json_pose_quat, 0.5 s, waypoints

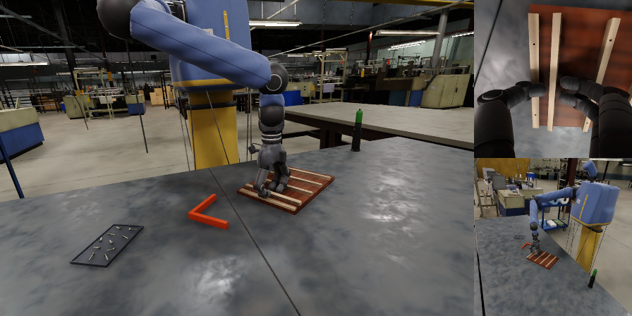R 732 3 22, -1 0 -100, -50 87 0, 21, tips 0 -22 159, 15 21 160, -15 21 160. Base. Camera 1343 -292 374, -91 27 -31, 30 95 -6
{"arm": {"position": [0.732, 0.003, 0.022], "rotation": [0.006, 0.256, -0.967, 0.000], "gripper": 0.021, "thumb": [0.000, -0.022, 0.159], "index": [0.015, 0.021, 0.160], "middle": [-0.015, 0.021, 0.160]}, "base": [0.000, 0.000, 0.000]}

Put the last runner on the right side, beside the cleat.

{"arm": {"position": [0.733, 0.004, 0.021], "gripper": 0.020, "middle": [-0.015, 0.021, 0.161]}}
